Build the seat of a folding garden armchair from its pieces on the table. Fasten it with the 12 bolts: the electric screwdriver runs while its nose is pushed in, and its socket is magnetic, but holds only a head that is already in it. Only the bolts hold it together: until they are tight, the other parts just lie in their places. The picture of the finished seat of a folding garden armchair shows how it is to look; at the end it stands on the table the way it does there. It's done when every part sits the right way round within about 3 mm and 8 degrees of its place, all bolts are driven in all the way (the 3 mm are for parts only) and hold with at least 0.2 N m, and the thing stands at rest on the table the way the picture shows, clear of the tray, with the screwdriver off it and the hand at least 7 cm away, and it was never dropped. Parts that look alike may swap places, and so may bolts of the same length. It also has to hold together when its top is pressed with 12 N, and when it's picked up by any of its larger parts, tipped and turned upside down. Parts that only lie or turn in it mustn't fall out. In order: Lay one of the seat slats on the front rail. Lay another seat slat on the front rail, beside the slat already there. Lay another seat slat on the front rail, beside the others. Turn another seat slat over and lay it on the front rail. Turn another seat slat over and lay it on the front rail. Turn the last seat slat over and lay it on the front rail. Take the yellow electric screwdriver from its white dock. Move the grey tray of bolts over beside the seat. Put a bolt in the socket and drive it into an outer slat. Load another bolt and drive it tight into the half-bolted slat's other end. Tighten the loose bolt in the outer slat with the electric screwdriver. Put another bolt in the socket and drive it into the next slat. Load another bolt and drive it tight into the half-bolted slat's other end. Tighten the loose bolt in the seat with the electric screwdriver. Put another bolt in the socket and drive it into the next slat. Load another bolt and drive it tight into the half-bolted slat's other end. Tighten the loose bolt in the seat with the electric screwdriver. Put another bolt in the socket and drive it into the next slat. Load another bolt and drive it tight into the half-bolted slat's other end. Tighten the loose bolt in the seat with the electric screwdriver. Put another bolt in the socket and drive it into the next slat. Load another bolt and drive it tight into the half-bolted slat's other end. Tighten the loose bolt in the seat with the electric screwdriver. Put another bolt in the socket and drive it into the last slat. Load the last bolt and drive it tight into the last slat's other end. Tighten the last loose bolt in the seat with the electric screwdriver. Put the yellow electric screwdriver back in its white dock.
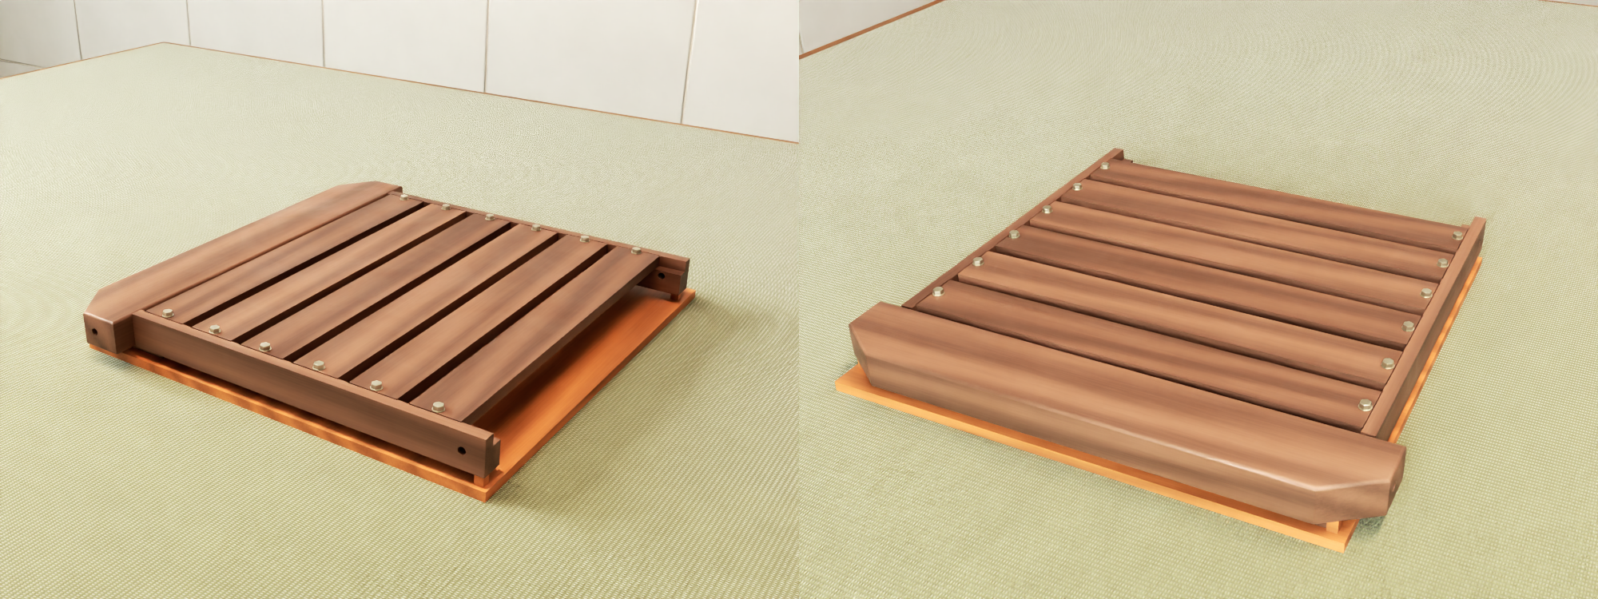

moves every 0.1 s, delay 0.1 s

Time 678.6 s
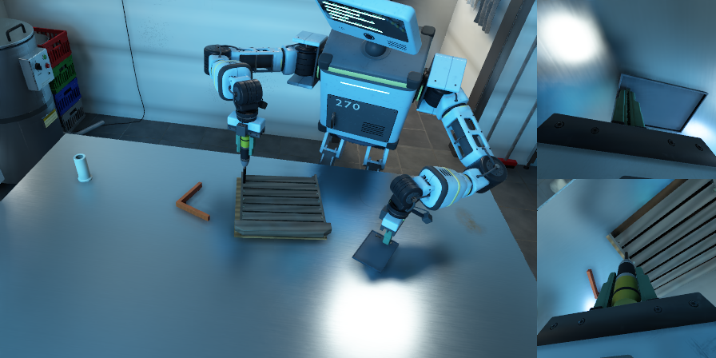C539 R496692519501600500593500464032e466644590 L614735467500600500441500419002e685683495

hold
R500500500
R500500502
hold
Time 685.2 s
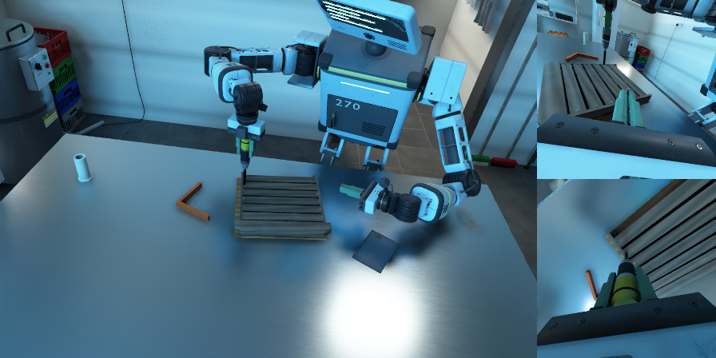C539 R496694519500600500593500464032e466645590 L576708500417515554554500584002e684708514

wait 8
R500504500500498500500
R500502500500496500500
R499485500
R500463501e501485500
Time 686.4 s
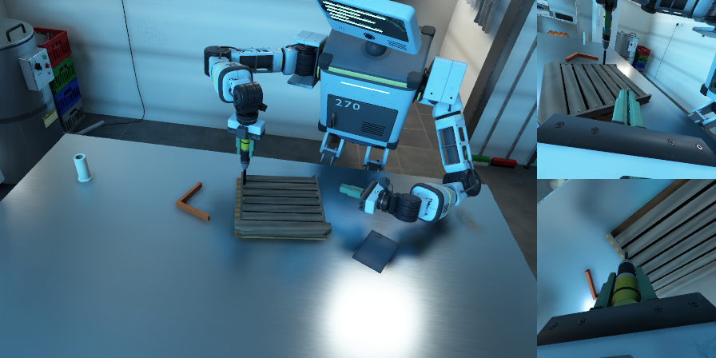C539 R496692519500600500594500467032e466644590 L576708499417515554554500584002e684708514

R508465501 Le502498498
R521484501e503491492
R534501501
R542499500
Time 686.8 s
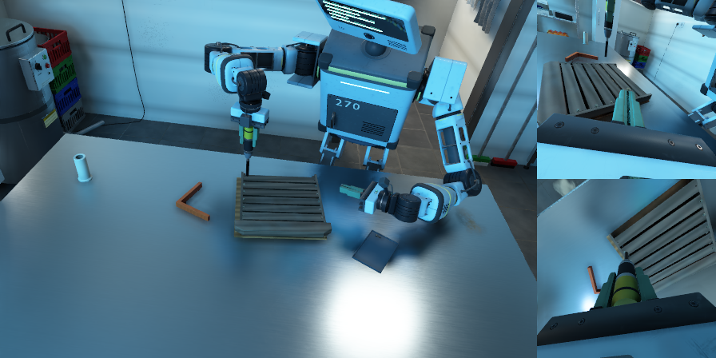C539 R501684520500600500594500467032e467640586 L576708500417515554555500584002e684708513

R548502502500501500500
R551502503e511496475
R552502503
R551501502500501499500
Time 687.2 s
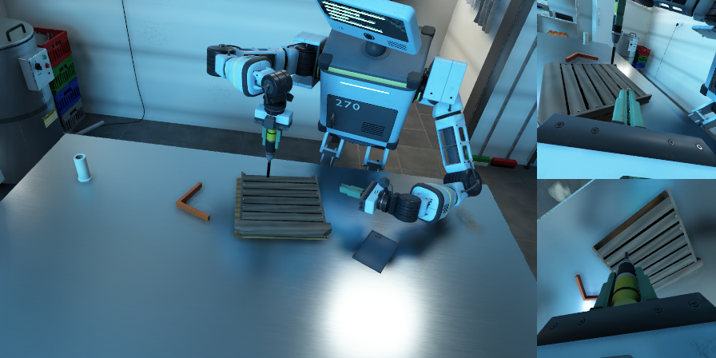C539 R522685520500600500594500466032e472639575 L576708499417515554555500584002e685709513

R551500501
R551502502500501500500
R551502502500501500500e526494467
R550502502
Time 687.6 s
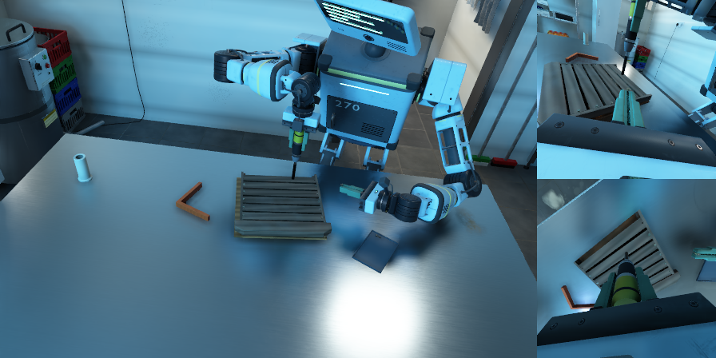C539 R544686521500600500594500465032e482638561 L576708499417515554554500584002e685708513

R541506502
R529512502
R516513501500501500500
R506511500
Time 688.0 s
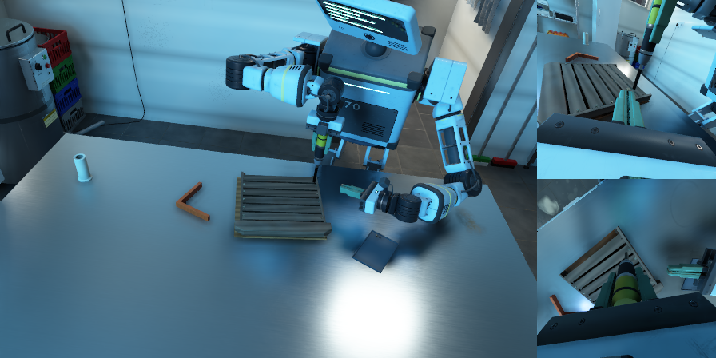C539 R560689521500600500593500464032e490639552 L576708499417515554554500584002e684708513

R501508500
R499505500
hold
R500500498
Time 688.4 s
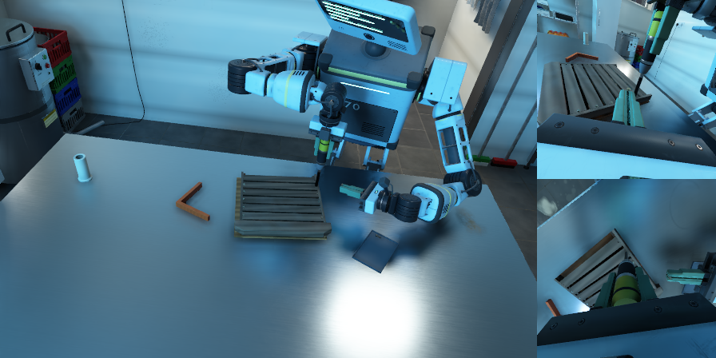C539 R560693521500600501593500464032e490640552 L576708499417515554554500584002e684708513

R501500499
hold
R501499501
R501499502
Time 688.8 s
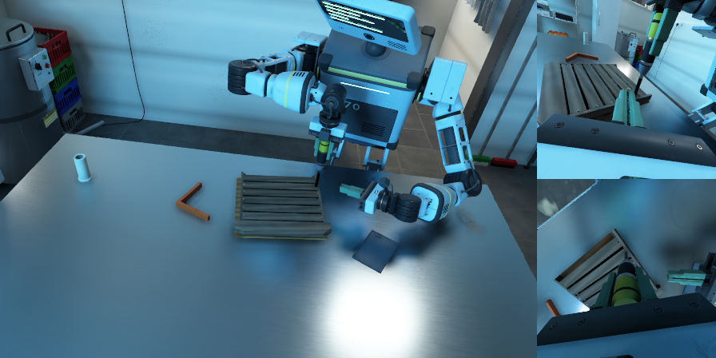C539 R560693521499600501593501464032e490640552 L576708499417515554554500584002e684708513

R499499502
hold
R498499500
R498499499
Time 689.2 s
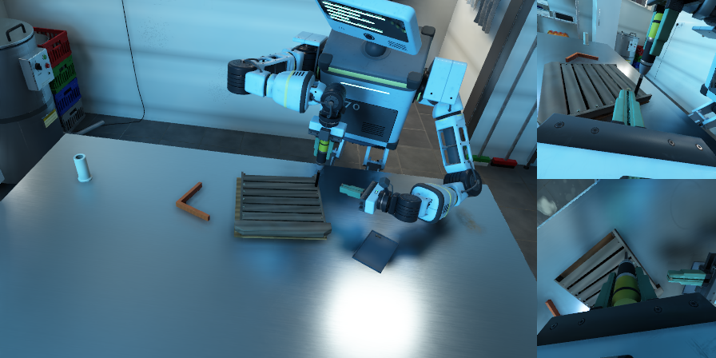C539 R560693521500600500593500464032e490641552 L576708499417515554554500584002e685708513

R499500499
R501500500
R501502500
R500504500
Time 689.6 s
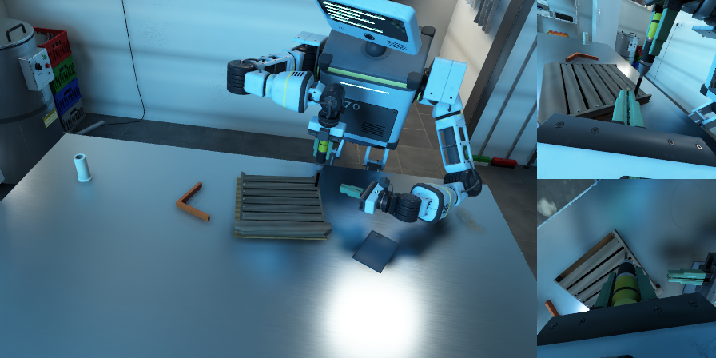C539 R560693521500600500593500464032e490641552 L576708499417515554554500584002e684708513

R500505500
R500505500
hold
hold
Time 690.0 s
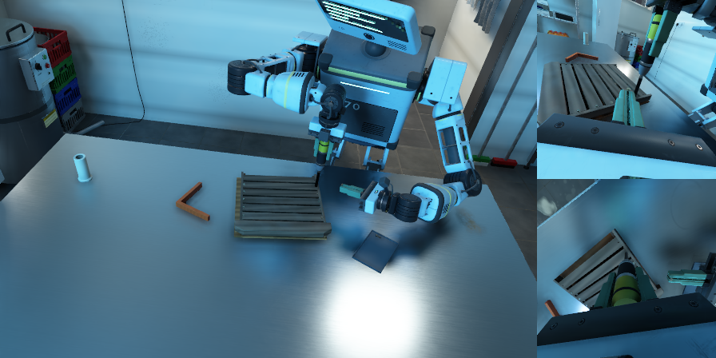C539 R560694521500600500593500464032e490641552 L576708499417515554554500584002e684708513

R499504500
hold
hold
R500504500500500500500
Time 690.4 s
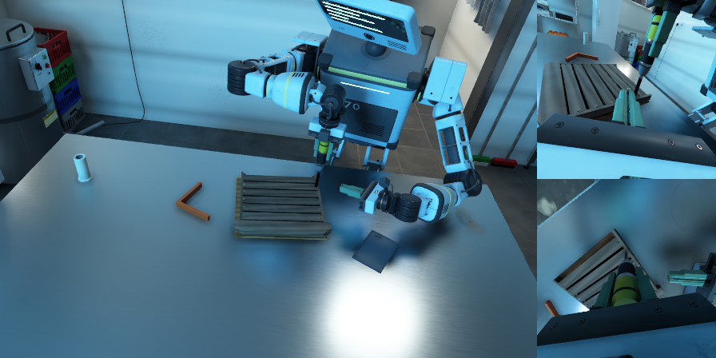C539 R560694521500600500593500464032e490641552 L576708500417515554554500584002e684708513

hold
hold
hold
R499504500
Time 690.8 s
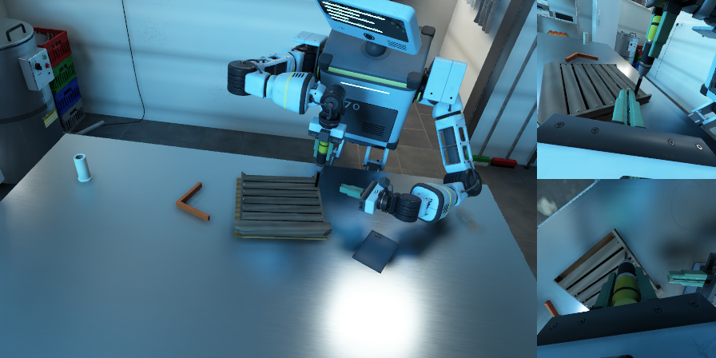C539 R560694521500600500593500464032e490641552 L576708500417515554554500584002e684708513

hold
hold
R500504500
hold
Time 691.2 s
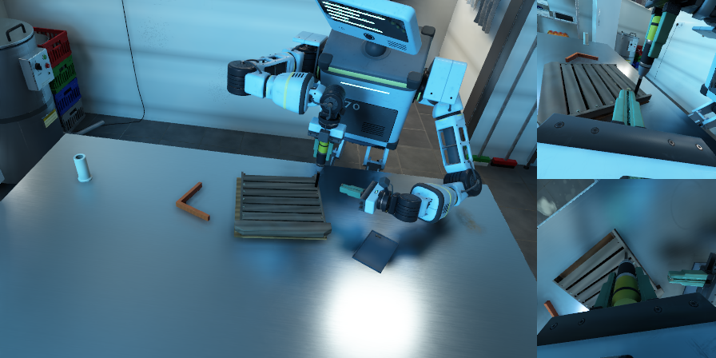C539 R560694521500600500593500464032e490641552 L576708500417515554554500584002e684708513

hold
hold
hold
hold
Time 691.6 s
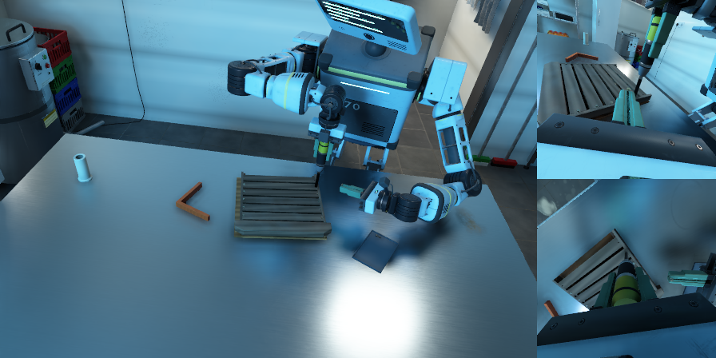C539 R560694521500600500593500464032e490641552 L576708499417515554554500584002e684708513

hold
hold
hold
hold
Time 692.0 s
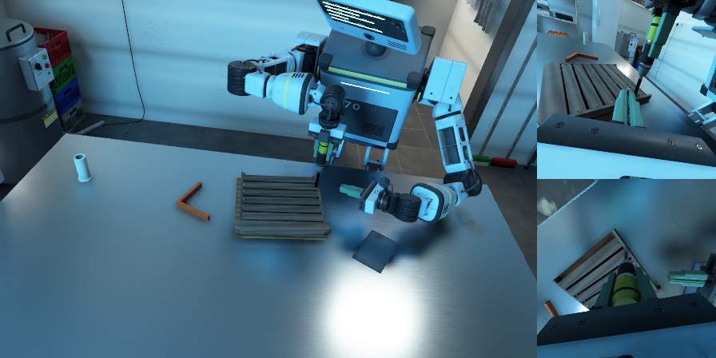C539 R560694521500600500593500464032e490642552 L576708499417515554554500584002e684708513

hold
hold
hold
hold
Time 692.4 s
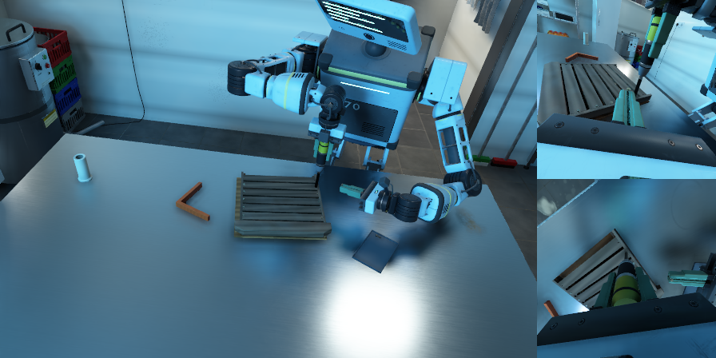C539 R560694521500600500593500464032e490641552 L576708499417515554554500584002e684708513

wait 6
R500504500500498500500
R500500500500496500500e499497501
R500480500
R500461499
R501460497
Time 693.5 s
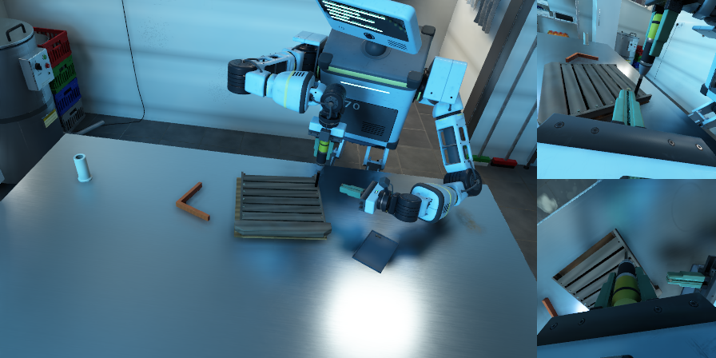C539 R560689521500600500594500467032e490637552 L576708499417515554554500584002e684707514

R504469493500501500500
R509468486500502500500
R515462479500502500500e521477490
R521469470500502500500 Le500502500
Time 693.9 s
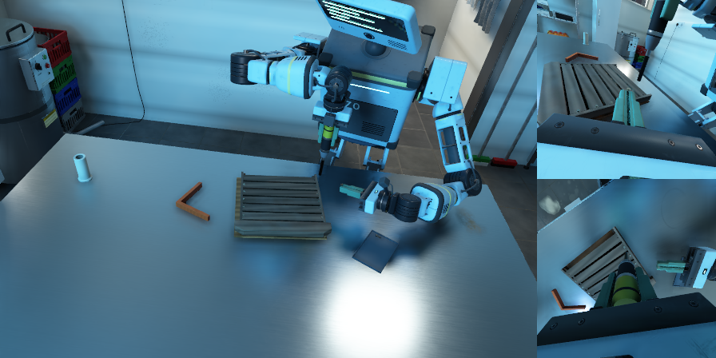C539 R563674517500600500594500465032e496629549 L576708499417515554555500584002e685708513

R525481463
R524491463
R519503470
R514503478
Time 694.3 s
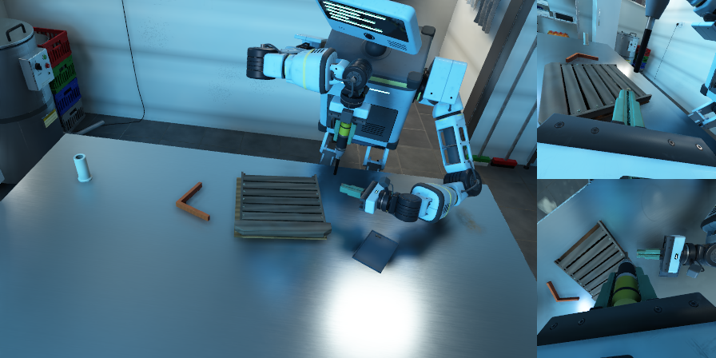C539 R572667502500600501593500464032e510625542 L576708499417515554554500584002e684708514

R509503486
R504503492
hold
R500500500
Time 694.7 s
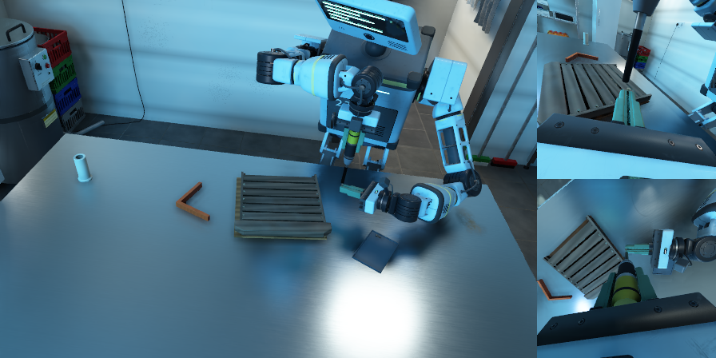C539 R576668497500600501593500464032e513626540 L576708499417515554554500584002e684708514

hold
hold
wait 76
R501501502
R501502505
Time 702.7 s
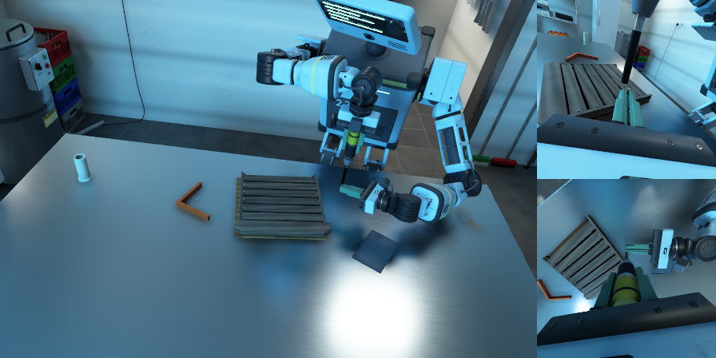C539 R576668497500600500593500464032e513626540 L576708499417515554554500584002e684708514

R501503506
R502503505
R502503502
R501503500
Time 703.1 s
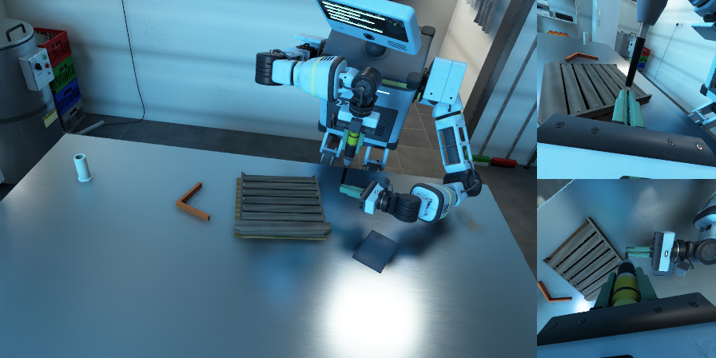C539 R576670499500600501593500464032e512627540 L576708499417515554554500584002e684708514

R500502499
R500500498
R501499499
R502499501
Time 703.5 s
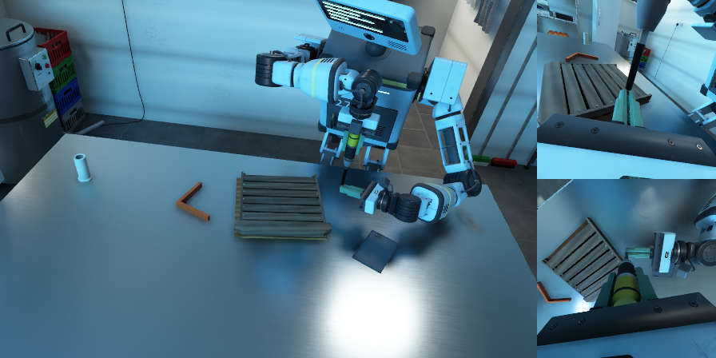C539 R576671498500600501593500464032e513627540 L576708499417515554554500584002e684708514

R502500502
R501500502
R499500502
R498499502
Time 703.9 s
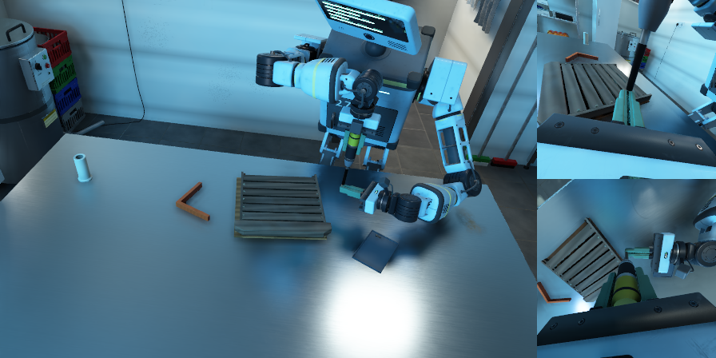C539 R577671499500600500593500464032e513627540 L576708499417515554554500584002e684708514

R497499501
R498500499
R499500498
R500500498
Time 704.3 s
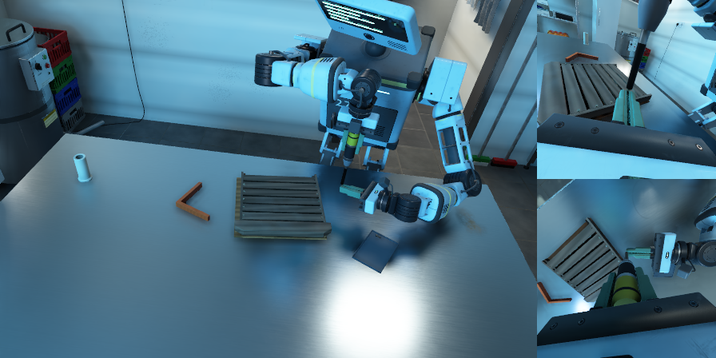C539 R576671499500600501593500464032e512627540 L576708499417515554554500584002e684708514

R501500499
R501501500
R501505500
R501507500
